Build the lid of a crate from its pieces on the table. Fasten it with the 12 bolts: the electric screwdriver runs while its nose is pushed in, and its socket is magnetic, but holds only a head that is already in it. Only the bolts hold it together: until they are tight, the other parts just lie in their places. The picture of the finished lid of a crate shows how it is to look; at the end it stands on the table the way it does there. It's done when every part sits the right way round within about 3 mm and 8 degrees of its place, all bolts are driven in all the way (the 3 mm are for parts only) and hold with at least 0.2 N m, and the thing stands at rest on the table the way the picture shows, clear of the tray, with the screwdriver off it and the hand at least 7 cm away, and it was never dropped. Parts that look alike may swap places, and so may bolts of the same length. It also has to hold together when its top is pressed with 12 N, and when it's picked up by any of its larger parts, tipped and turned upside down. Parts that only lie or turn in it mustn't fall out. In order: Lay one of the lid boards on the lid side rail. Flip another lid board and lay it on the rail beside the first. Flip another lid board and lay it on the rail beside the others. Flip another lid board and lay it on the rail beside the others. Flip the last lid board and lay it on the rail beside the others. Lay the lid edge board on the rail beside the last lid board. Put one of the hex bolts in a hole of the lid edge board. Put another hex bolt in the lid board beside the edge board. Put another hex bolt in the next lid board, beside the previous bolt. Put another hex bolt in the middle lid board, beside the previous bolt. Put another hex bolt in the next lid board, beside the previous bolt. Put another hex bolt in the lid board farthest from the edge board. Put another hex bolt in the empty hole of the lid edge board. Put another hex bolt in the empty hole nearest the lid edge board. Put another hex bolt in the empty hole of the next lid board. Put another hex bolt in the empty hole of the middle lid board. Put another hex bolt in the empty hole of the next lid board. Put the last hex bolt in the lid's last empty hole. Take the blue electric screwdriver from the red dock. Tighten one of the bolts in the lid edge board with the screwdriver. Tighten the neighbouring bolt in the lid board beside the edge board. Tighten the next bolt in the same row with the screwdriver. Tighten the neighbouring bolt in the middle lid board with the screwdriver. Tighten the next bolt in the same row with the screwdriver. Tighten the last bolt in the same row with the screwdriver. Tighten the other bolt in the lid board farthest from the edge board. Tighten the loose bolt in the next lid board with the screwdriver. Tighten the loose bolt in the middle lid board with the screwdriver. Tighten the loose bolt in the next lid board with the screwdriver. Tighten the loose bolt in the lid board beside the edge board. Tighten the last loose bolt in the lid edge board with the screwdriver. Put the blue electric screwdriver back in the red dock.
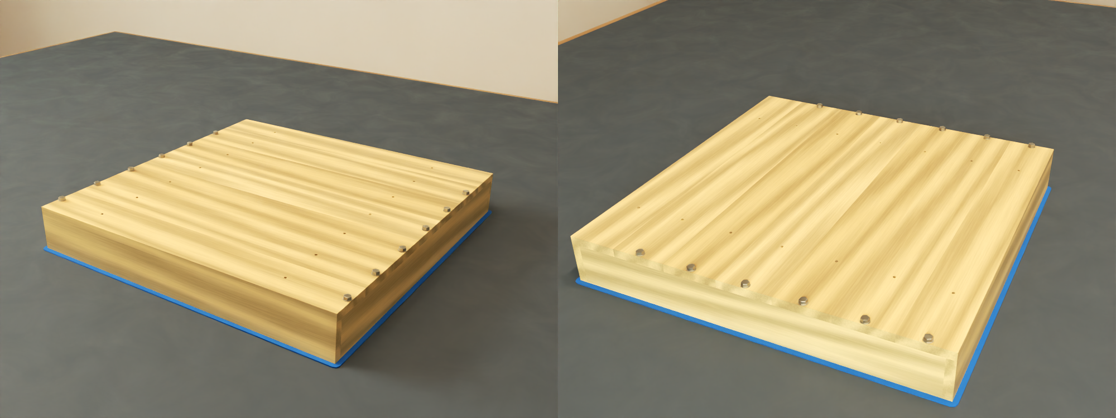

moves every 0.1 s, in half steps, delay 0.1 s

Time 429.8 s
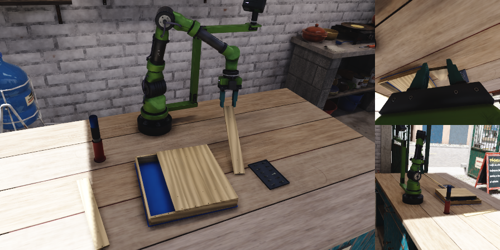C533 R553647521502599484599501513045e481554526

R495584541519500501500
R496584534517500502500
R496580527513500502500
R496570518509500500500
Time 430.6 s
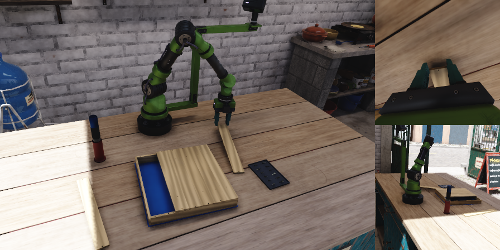C533 R551678532500600500599500513045e501564510

R499526503
R501520502
R501514502
R502510499
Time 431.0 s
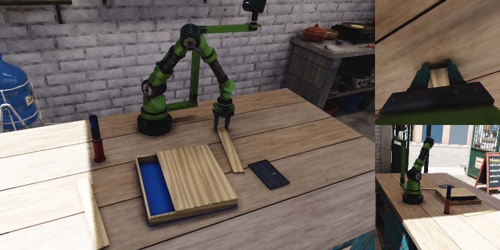C533 R551683532500600500599500513045e505566509

R500506500
hold
hold
hold
hold
R500504500500500500515
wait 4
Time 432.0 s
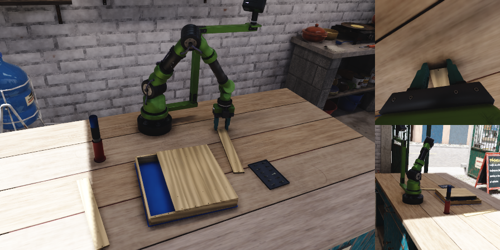C533 R551684532500600500599500513050e506567510

hold
hold
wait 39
R501498497
R500492496
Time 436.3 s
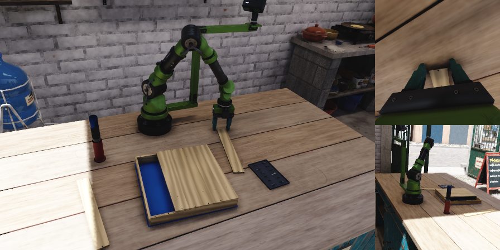C533 R551684532500600500599500513060e506567509

R506484486
R510476468
R514476445
R518482423e479504466
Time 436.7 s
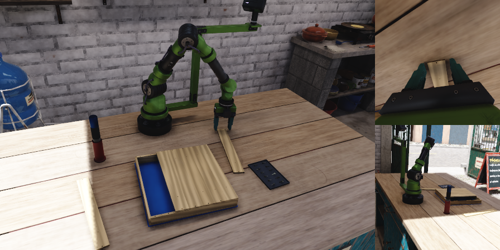C533 R552680527500600500599500513060e504566508

R516488407
R511492401
R506494404
R504496414
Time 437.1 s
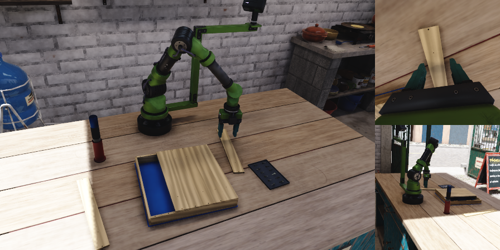C533 R555678507500600500599500513060e499567501

R504496435
R503496458
R501498477
hold
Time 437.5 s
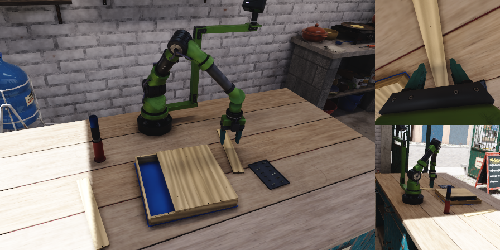C533 R556677495500600500599500513060e497569496

hold
hold
R500500500
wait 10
R501504497
R500512496
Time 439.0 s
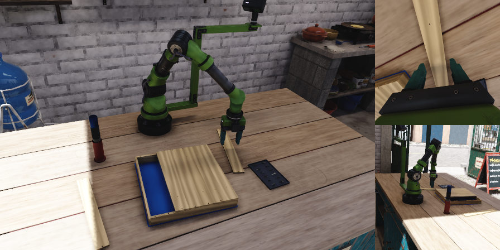C533 R556677494500600500599500513060e497569495

R501522493e508514485
R500530491
R501528493
R501518497500502500500
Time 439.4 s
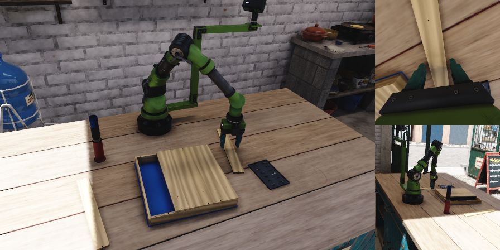C533 R556681493500600500599500513060e498571493

R500508500
hold
hold
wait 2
R500500500500500500460
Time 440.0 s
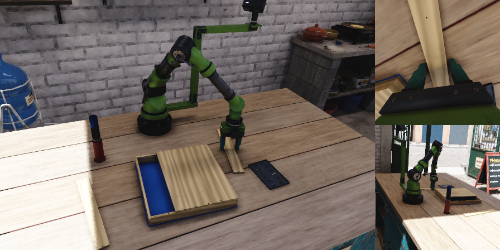C533 R556684492500600500599500512060e500573492

R500500500500500500460
R500500500500500500460
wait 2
R500500500500500500460
R500500500500500500490
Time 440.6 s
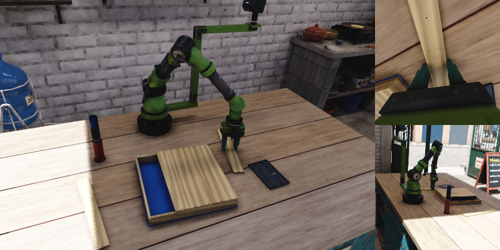C533 R556684492500600500599500512045e500573492

R500500500500500500490
R500500500500500500490
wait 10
R499498498
R499490498
R495476496
R486460487500498500500
R473450476
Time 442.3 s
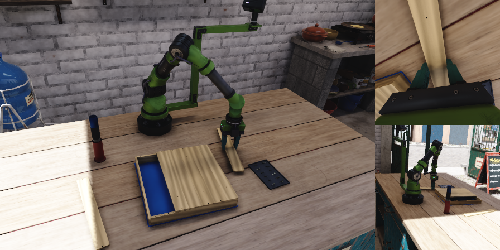C533 R555680491500600500599500512045e498571493

R458444464502498499500
R445446452502496499500
R439456440503494501500e436478507
R434470431503494501500
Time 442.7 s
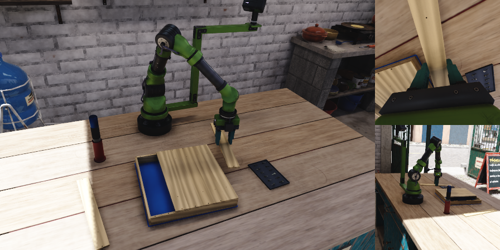C533 R543667481500600501599499516045e483564496

R430482428502496499500
R426492429501496497500
R420496431501494497500
R416498436502494499500
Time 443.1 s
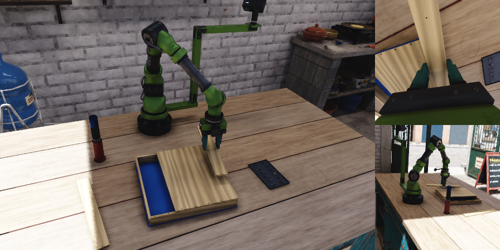C533 R529665467502600503598497519045e474562497

R413500440502494499500e451502497
R411500439501496497500
R411500439499496498500
R413502438499494498500
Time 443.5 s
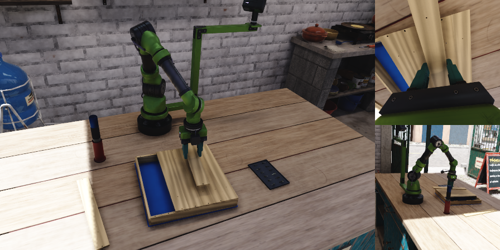C533 R510665454504600504597495522045e464562496

R416504436498494496500
R418506435498496496500
R421510436499496498500e456526476
R429516443499496498500
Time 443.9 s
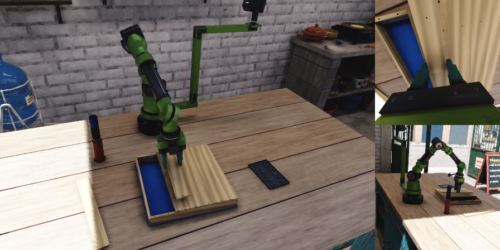C533 R492666440506600504596493526045e455565494

R447518456499496498500
R465518469
R483516484
R494512497499500498500
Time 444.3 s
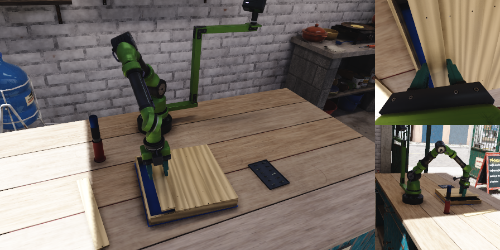C533 R481670431508600504595492529045e448570488

hold
R500500500
hold
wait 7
R500506500
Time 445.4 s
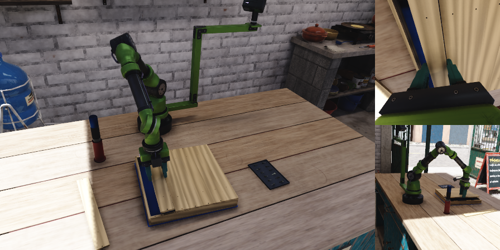C533 R481671431508600503595491529045e447571488

R502510499
R502512499
R502510499
R503508501
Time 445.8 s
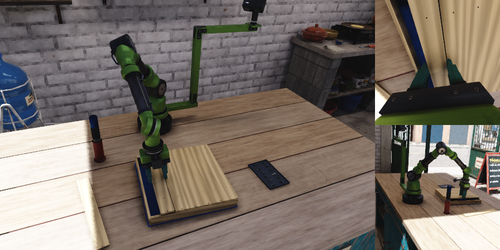C533 R481673431508600503595491529045e448572487

hold
R504502503
hold
R504500503
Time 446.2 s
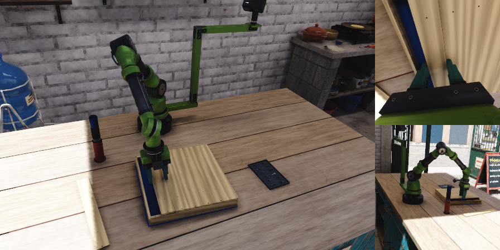C533 R482674431508600503595491529045e448572486

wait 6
R503500501499500498514
hold
hold
hold
